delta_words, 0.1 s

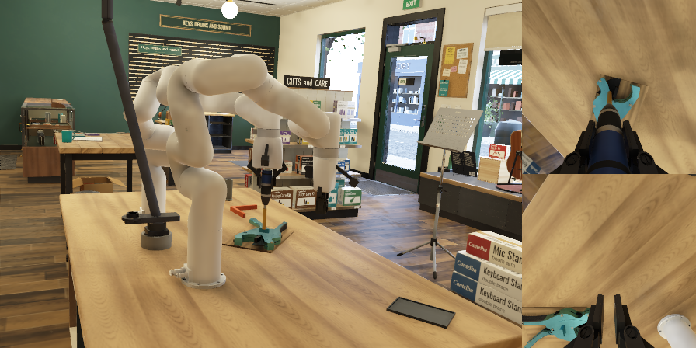R 206 332 1434, 1 100 0, -34 0 -94, 14. L 35 297 1590, 1 100 0, -100 1 10, 35. Camera 1293, 1 17 99, 100 -6 0

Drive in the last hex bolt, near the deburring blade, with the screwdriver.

R right 0 L left 32 up 1 away 33 tipaway 0 close 14
